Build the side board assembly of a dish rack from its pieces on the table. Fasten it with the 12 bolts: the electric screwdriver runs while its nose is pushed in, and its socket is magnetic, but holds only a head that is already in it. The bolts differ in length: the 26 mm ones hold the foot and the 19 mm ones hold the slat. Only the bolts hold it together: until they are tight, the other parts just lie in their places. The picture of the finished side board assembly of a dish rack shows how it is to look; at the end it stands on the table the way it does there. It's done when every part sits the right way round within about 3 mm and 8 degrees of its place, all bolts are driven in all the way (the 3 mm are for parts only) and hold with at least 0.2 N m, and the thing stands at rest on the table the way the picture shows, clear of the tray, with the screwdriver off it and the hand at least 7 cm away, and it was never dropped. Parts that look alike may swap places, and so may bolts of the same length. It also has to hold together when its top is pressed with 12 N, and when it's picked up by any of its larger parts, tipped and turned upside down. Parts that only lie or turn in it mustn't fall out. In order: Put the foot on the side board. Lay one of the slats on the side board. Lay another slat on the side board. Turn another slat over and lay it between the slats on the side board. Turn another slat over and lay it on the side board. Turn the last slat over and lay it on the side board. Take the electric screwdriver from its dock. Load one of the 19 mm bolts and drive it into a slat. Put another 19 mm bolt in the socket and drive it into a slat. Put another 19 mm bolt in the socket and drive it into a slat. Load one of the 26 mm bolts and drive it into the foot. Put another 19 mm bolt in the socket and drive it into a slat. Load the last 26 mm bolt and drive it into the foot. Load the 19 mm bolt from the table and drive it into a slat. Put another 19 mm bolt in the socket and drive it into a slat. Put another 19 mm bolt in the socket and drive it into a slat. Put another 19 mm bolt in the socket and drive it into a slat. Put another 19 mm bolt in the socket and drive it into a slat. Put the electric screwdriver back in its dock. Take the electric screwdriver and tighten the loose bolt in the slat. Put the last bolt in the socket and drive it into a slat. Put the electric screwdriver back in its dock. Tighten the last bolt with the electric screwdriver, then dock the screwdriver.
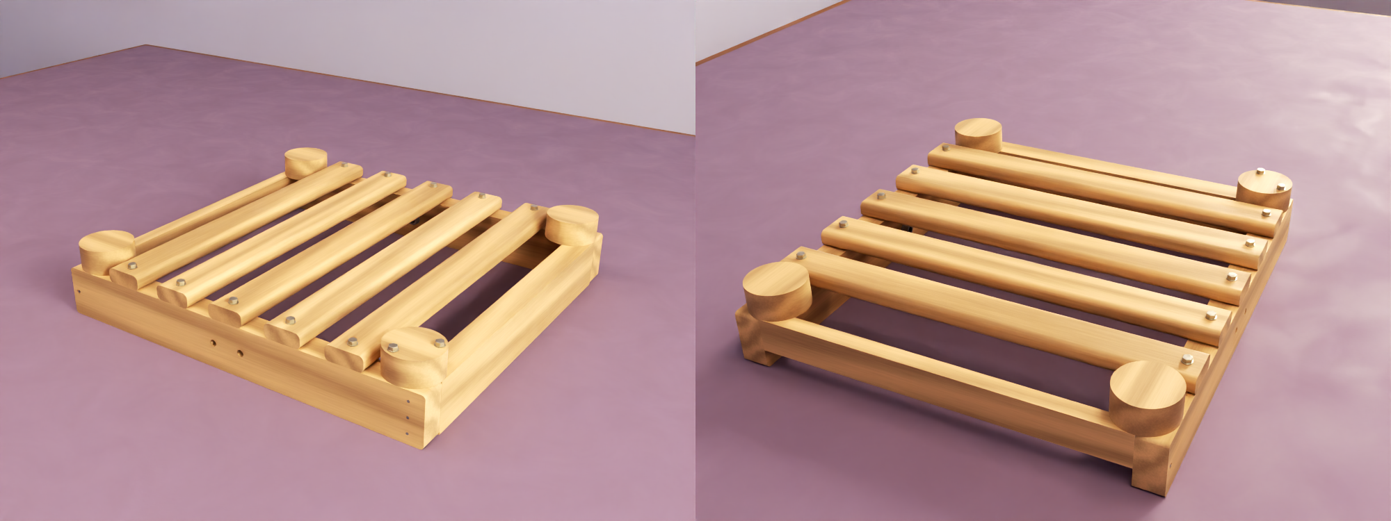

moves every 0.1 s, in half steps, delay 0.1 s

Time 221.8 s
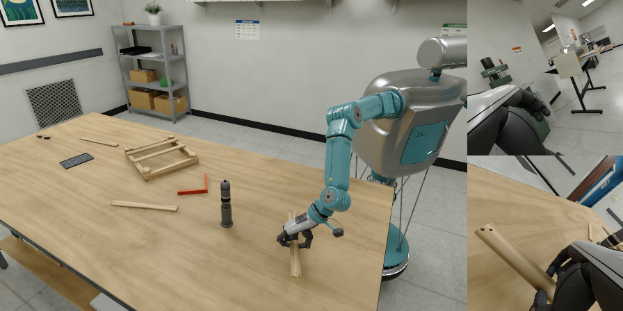C530 R546680415501600500401501512013t517528606i517567607m507545563e589589469 L796621449471585457471535589060t515492624i524418626m506416625e826631548

R568442502506484480500 L411484487509482556500t500497500i500504500m500505500
R583448502506482476500 L413486486513484556500t500498500m500503500
R590448504506480473500 L412486488514486555500i500503500
R594450509506478473500 L411490490516486556500t500488498i499507499m500506499
R597454509504478472500e495468526 L412494488518488557500t501479496i499511498m500510497
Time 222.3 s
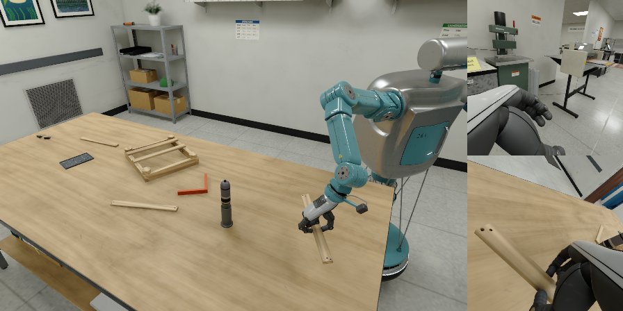C530 R565665416519598505402519498013t517528606i517567607m507545563e585577478 L772616446438566457446504584042t515483624i524425626m506425625e817639530

R595456508505480470500 L409498486519490555500t500501500i500498500m501499500
R595456505504480469500 L406498486520492554500
R595458505501480469500 L406500486522494555500
R596458503501480469500 L409502486523496556500
R596458503499480468500 L411506487523498553500
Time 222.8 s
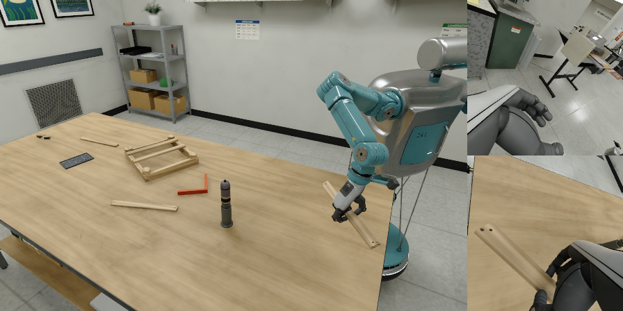C530 R591653419541590513412543481013t517528606i517567607m507545563e583571485 L746614442416536460448461576038t515479624i524426625m507426625e801646516

R594460506499480468500 L412506488520500546500
R594462509498482467500e492504509 L418504487518500538500e457510486
R596460510496484469500 L427504483513502528500e486490488
R597460509495484468500 L440502482507502519500e502482487
R598462507495484468500 L452504485503500509500e505482484
